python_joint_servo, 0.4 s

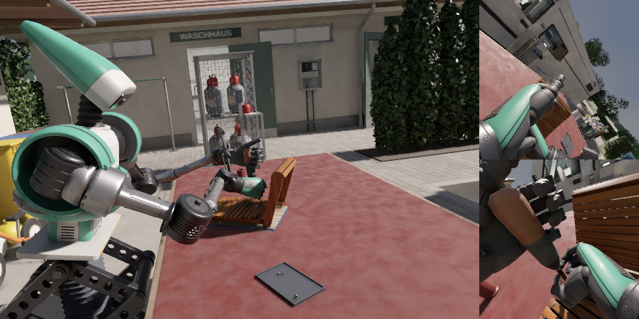R joints 68 -2 -80 78 5 -48 126, 552 276 72, 16 80 -57, 98 -19 0, 4, tips 18 33 106, 18 61 108, 7 43 75, -10 40 66, -22 39 59. L joints 16 42 5 102 123 -52 20, 532 214 222, -4 -100 5, -100 4 -2, 0, tips 64 -96 79, 22 -63 94, 5 -64 99, -12 -60 94, -30 -54 81. Torso joints 182. Base. Camera 361 -936 481, 11 97 -22, 99 -14 -9
right.servo_j([1.183, -0.035, -1.395, 1.353, 0.093, -0.838, 2.193])
right.gripper.move(0.004)
right.move_thumb(0.018, 0.033, 0.106)
right.move_index(0.018, 0.061, 0.108)
right.move_middle(0.007, 0.043, 0.075)
right.move_ring(-0.010, 0.040, 0.066)
right.move_little(-0.022, 0.039, 0.059)
left.servo_j([0.287, 0.728, 0.088, 1.782, 2.152, -0.904, 0.354])
left.gripper.move(0.000)
left.move_thumb(0.064, -0.096, 0.079)
left.move_index(0.022, -0.063, 0.094)
left.move_middle(0.005, -0.064, 0.099)
left.move_ring(-0.012, -0.060, 0.094)
left.move_little(-0.030, -0.054, 0.081)
torso.move(0.182)
base.move(0.000, 0.000, 0.000)

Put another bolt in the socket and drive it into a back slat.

right.servo_j([1.183, -0.034, -1.395, 1.355, 0.092, -0.839, 2.193])
right.gripper.move(0.005)
right.move_thumb(0.018, 0.032, 0.107)
right.move_index(0.018, 0.060, 0.108)
left.servo_j([0.278, 0.730, 0.090, 1.791, 2.149, -0.895, 0.364])
left.move_middle(0.005, -0.065, 0.099)
left.move_little(-0.031, -0.053, 0.079)
